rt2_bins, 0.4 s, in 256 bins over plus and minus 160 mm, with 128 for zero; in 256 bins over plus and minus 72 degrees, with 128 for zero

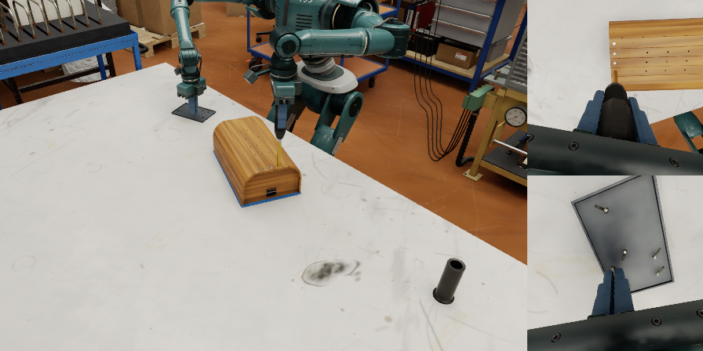R 430 -196 793, 0 1 -100, -97 -23 0, 2. L 517 358 1022, 0 0 -100, -60 -80 0, 31. Base. Camera 1225 1058 1586, -54 -59 -60, -74 67 1

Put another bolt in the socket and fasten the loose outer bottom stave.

0 130 137 145 144 120 164 247 127 124 136 128 128 128 255 128 128 128
